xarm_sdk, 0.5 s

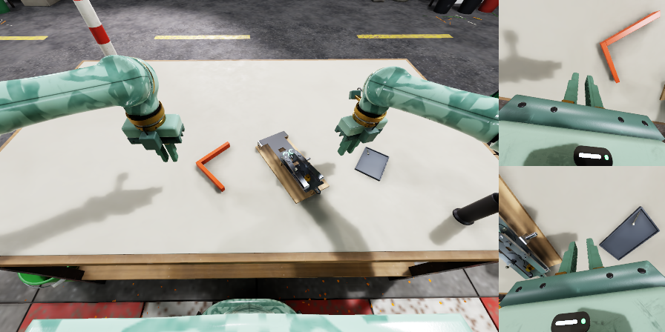R 555 -296 66, -1 1 -100, 28 -96 -1, 19. L 491 201 122, 0 -1 -100, 1 -100 1, 14. Base. Camera 172 -1 524, 58 -1 -81, -1 -100 0
right.set_servo_cartesian([554.6, -296.0, 66.3, -179.5, 0.3, 16.2])
right.set_gripper_position(147)
left.set_servo_cartesian([490.5, 200.9, 122.4, 179.7, -0.1, 0.4])
left.set_gripper_position(106)
base.move(0.0, 0.0, 0.0)

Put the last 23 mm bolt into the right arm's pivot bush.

right.set_servo_cartesian([591.9, -393.6, 47.0, -179.8, 0.0, -9.3])
right.set_gripper_position(116)
